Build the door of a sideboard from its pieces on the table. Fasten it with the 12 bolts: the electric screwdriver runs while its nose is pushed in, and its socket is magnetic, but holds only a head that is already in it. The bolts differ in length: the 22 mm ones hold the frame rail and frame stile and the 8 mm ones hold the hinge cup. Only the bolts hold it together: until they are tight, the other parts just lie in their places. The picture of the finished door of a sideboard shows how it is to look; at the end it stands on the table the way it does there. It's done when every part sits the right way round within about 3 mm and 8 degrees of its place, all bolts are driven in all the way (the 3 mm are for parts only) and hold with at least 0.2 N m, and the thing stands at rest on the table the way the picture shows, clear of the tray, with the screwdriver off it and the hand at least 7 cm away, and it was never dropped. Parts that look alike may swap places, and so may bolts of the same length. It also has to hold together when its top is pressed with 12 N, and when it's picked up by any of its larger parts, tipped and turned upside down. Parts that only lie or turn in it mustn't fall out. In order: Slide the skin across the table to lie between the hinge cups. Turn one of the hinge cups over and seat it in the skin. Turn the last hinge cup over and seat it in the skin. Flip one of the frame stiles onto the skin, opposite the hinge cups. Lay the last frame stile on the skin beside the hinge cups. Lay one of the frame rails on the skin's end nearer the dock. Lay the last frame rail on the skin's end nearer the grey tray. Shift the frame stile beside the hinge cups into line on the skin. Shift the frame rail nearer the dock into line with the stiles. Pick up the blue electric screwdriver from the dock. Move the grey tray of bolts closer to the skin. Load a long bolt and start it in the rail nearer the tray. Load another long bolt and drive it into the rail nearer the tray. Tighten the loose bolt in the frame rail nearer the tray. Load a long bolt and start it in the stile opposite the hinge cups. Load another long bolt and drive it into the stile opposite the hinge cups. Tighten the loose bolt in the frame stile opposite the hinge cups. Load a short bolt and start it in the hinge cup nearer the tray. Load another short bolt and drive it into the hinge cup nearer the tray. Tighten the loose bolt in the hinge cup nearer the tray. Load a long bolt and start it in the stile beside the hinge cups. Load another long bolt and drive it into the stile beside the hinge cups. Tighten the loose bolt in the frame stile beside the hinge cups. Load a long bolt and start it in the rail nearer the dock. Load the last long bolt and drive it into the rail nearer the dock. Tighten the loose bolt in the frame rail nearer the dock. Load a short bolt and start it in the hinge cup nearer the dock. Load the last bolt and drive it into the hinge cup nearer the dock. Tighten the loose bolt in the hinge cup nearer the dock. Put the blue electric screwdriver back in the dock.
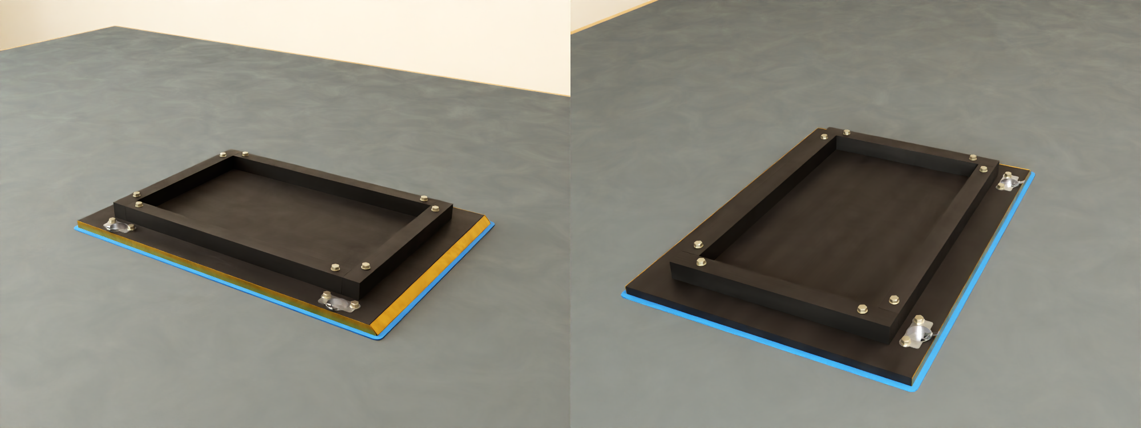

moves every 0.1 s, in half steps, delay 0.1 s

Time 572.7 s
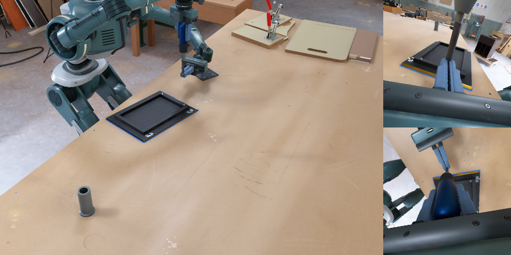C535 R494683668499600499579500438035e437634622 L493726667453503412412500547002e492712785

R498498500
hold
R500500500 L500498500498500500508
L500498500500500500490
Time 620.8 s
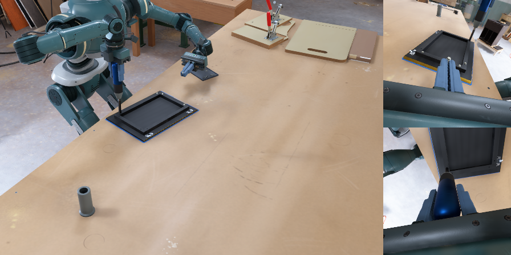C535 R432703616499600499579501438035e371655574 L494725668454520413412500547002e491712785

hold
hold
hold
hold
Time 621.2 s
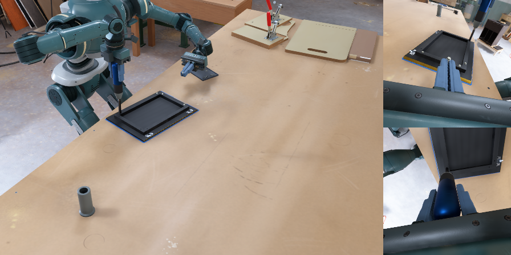C535 R432703616499600499579500438035e371655574 L494725668454520413412500547002e491712785

hold
hold
hold
hold
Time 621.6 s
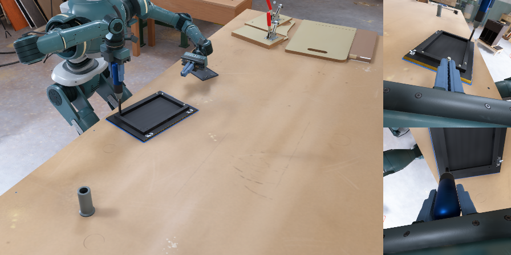C535 R432703616499600499579500438035e371655574 L494725668454520413412500547002e491712785

R500508500
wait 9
R500508500
hold
hold
hold
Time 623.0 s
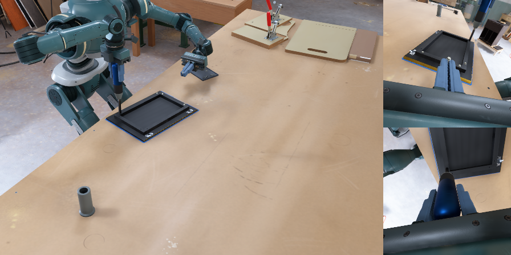C535 R432703616499600499579500438035e372655574 L494725668454520413412500547002e491712785

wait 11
R500504498
R500500500
R500492500
R502484502
R507474509
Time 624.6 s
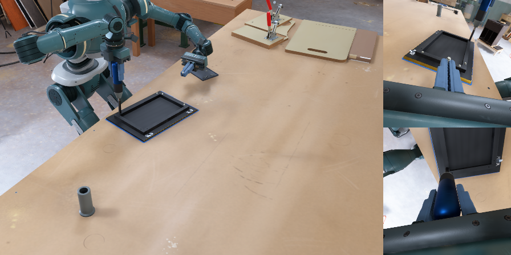C535 R432702616499600499579501438035e372654574 L494726668454520413412500547002e491712785

R516464520 L500498500
R530466535
R543474548
R555484563e579450526
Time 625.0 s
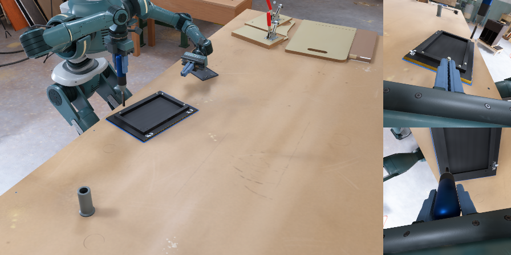C535 R438695623499600499579500438035e381647576 L494725668454520413412500547002e491712785

R564492572
R568496577
R570498577e593464549
R568502577
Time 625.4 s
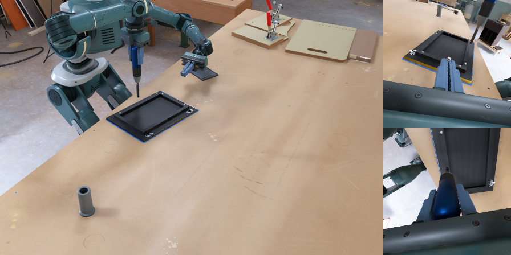C535 R453695639499600499579501438035e402638585 L494725668454520413412500547002e491712785

R566506574
R555510563
R541514548502500498500
R527516529
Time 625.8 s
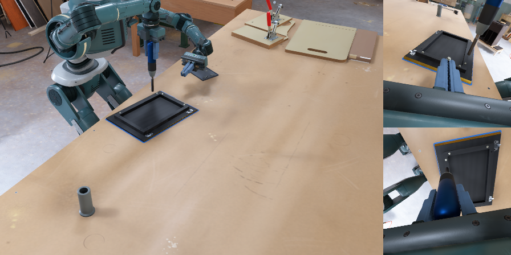C535 R464697652499600499579500438035e417636595 L494725668454520413412500547002e491712785

R516516516e520500514
R507514505
R502510502
R500506500
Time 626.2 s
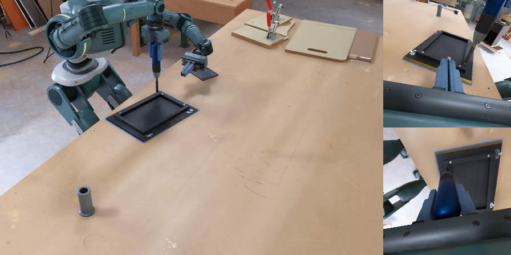C535 R467701655500600500579500438035e420636597 L494725668454520413412500547002e491712785

R500504500
R500508500
R500514500
hold
